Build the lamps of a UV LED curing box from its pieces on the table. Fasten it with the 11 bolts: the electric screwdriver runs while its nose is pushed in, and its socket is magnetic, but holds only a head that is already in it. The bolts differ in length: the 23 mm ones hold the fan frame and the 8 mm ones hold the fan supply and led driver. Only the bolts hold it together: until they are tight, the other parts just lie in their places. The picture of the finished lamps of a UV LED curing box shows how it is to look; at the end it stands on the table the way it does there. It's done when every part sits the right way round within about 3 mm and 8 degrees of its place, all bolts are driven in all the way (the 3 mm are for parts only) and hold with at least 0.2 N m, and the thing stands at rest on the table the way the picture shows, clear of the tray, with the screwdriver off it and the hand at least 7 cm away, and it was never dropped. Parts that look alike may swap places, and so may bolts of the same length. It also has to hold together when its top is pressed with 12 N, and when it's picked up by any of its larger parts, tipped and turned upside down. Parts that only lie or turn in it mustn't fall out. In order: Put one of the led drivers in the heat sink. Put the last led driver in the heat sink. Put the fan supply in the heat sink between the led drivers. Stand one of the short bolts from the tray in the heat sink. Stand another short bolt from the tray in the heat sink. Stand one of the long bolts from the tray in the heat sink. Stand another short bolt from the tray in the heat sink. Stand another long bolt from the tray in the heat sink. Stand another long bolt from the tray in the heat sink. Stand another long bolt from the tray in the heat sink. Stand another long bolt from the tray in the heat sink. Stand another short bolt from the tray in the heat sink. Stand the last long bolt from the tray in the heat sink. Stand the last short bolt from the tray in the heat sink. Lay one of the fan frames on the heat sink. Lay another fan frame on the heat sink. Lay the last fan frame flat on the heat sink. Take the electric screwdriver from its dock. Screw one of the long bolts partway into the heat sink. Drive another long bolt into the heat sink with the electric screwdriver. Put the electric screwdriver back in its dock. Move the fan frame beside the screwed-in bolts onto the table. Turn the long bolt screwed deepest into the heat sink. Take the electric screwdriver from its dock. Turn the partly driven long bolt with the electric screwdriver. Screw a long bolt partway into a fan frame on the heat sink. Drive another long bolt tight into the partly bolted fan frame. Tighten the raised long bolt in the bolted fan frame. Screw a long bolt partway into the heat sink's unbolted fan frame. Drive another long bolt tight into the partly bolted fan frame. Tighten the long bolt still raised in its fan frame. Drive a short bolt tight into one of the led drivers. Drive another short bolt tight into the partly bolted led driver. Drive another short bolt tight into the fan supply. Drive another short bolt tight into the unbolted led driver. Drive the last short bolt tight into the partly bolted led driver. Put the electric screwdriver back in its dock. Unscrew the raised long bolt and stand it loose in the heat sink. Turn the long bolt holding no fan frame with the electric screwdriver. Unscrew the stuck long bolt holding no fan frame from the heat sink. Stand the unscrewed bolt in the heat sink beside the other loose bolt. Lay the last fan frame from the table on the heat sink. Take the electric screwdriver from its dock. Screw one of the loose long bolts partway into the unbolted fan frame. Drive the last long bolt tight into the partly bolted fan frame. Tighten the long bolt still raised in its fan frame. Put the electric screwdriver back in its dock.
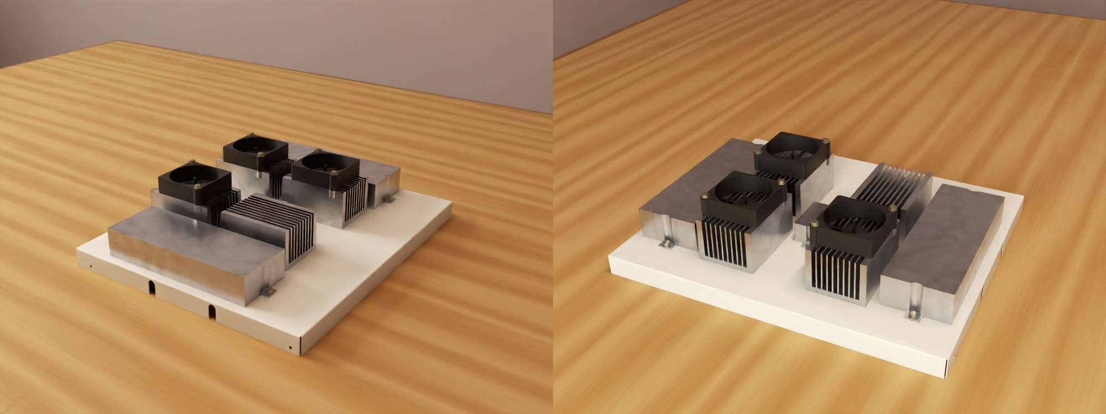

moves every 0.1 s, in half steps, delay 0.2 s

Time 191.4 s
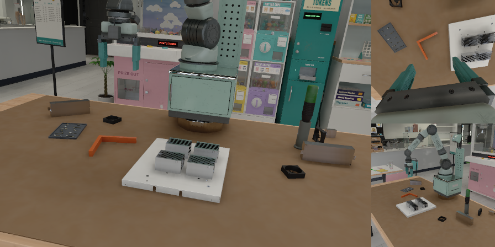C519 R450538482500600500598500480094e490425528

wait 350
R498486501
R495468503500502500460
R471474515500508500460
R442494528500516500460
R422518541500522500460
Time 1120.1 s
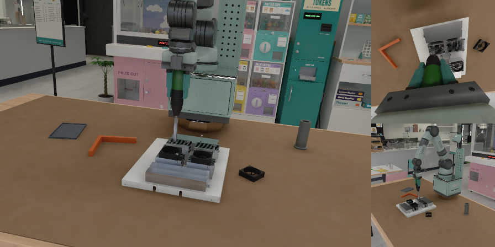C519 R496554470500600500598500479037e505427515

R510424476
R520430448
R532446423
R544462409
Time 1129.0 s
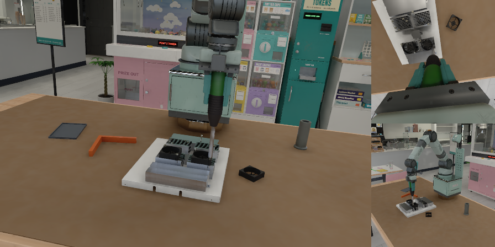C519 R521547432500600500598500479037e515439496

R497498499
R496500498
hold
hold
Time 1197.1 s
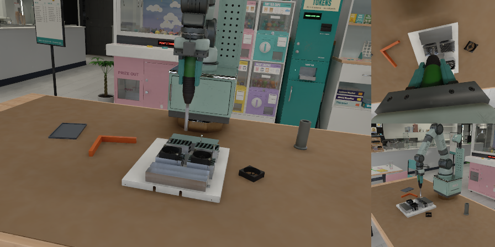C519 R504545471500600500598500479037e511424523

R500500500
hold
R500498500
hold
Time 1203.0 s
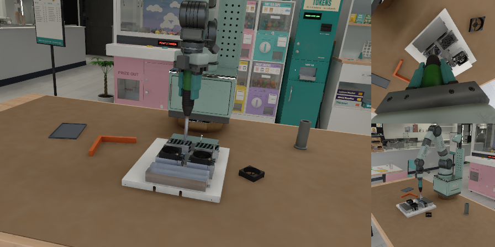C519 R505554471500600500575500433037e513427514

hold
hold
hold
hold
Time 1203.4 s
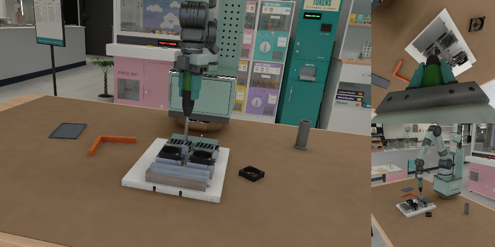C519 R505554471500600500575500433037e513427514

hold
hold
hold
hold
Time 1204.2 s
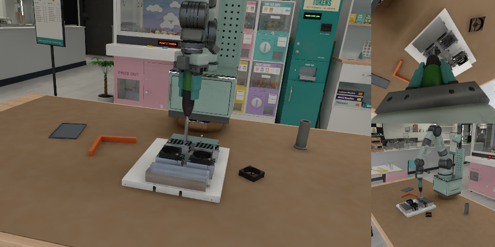C519 R505554471500600500575500433037e513427514

R505470489500490500500
R511462470498476501500
R523470448498460501500
R534486433500446500500
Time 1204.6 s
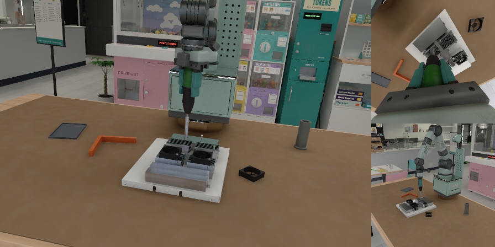C519 R505550469500600500577500437037e513426517

R537504434500446500500
R534514440500452500500
R525522459499468498500
R515524475499480498500
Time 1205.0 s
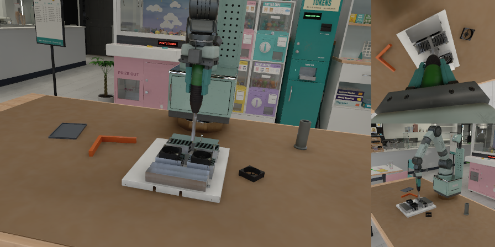C519 R512549457500600500594500467037e514430510

R505520489
R501512497
R500506500
R500504500
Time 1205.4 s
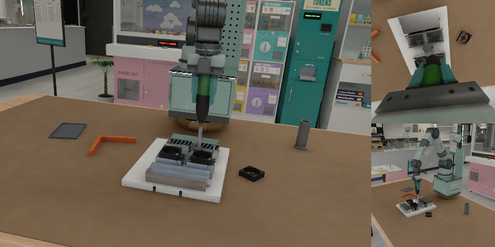C519 R514554452500600500598500479037e514433505

R500504500
R500504500
hold
hold
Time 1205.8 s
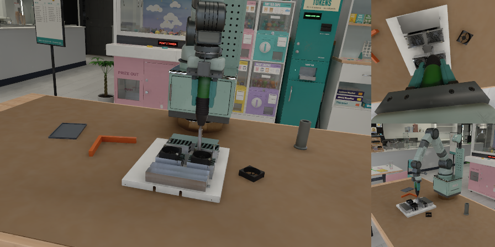C519 R514555452500600500598499479037e514433504

R500498500
hold
hold
hold
hold
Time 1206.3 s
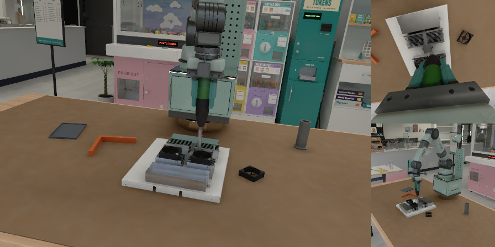C519 R514555452500600500598499479037e514433504

hold
hold
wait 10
R500500500
R500504500
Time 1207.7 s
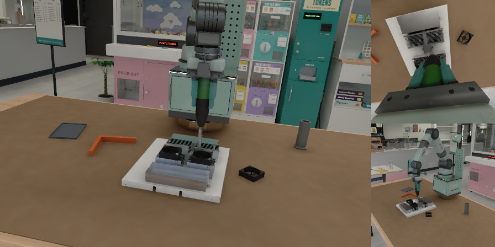C519 R514555452500600500598499479037e514433504

R500508500
R500508500501500502500
R500508500
R501508497
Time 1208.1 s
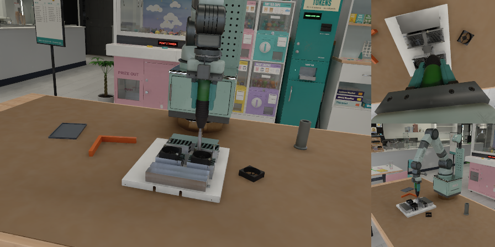C519 R514557452500600500598500479037e514434503

R500508500
R500508500
R500508500
R500510500
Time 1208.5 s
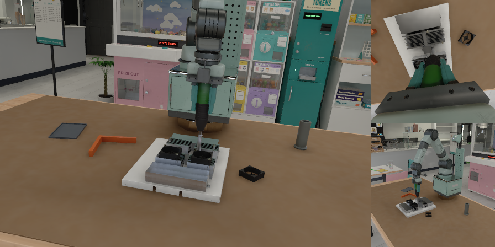C519 R514559452500600500598500479037e515435501

R500508500
R501508502
R500508500
R500498500
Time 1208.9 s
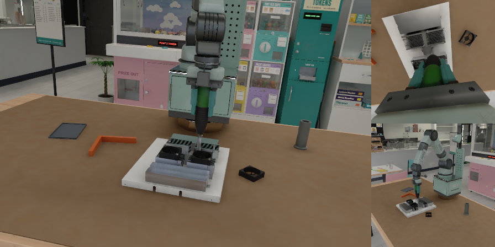C519 R514561452500600500598500479037e515436500

hold
hold
hold
hold
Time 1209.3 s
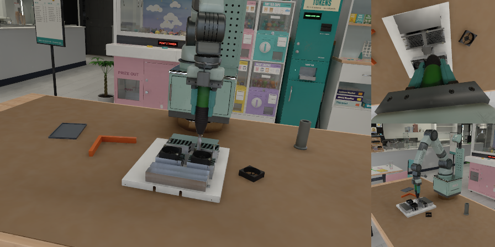C519 R514561452500600500598500479037e515436500

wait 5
R500500500
R498500501
R497500499
R496500501
hold
hold
R497498499
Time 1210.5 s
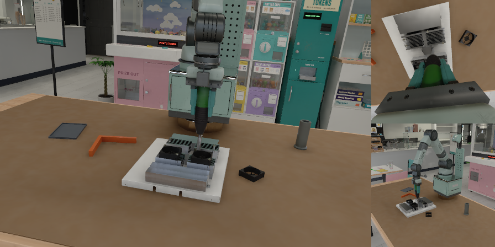C519 R514561452500600500598500479037e514436500

R497498499
R500498500
hold
R503500501
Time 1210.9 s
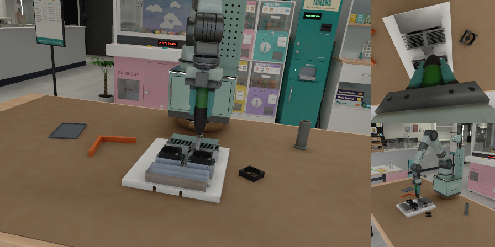C519 R514562452500600500598500479037e514437499

hold
R502500499
R500500500
R500500500
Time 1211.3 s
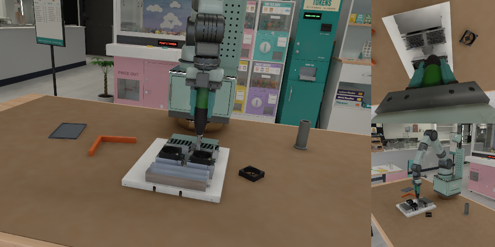C519 R514562452500600500598500479037e514437499

R500500500
R500500500
R500500500
hold
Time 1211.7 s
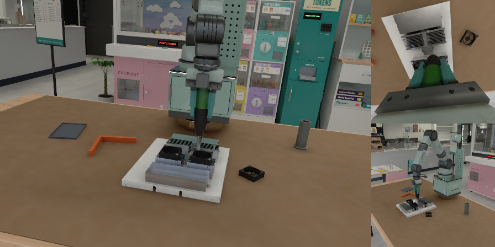C519 R514562452500600500598500479037e514437499

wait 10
R500502500
R500504500
R500506500
hold
R501504502
R501506502
hold
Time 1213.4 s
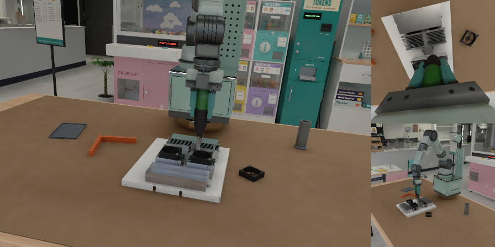C519 R514563452500600500598500479037e514437499

R500506500
hold
hold
R500506500
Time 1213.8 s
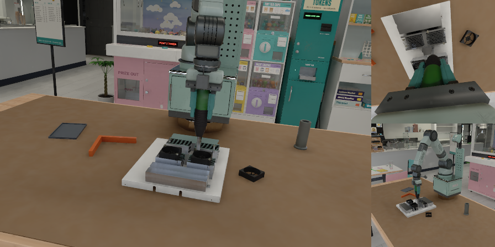C519 R514563452500600500598500479037e514437498

hold
hold
hold
R501506502
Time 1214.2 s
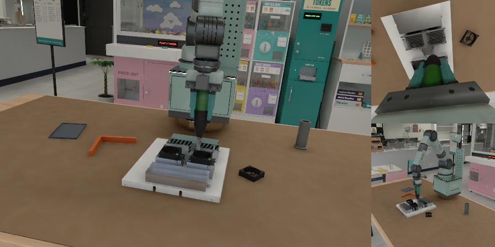C519 R514563452500600500598500479037e514438498

hold
hold
R500506500
hold
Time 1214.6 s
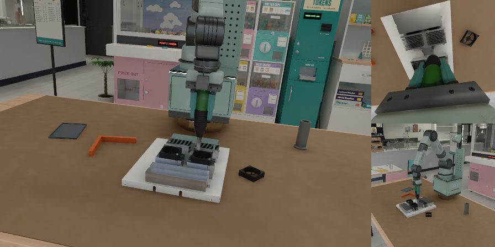C519 R514564452500600500598501479037e515438498

hold
hold
R500506500
hold
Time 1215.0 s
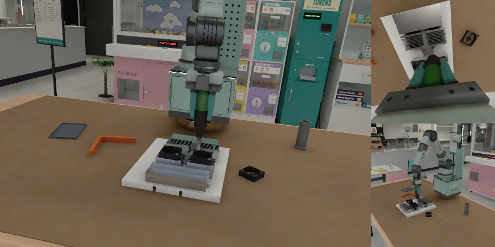C519 R514564452500600500598500479037e514438498

hold
R501506502
hold
hold
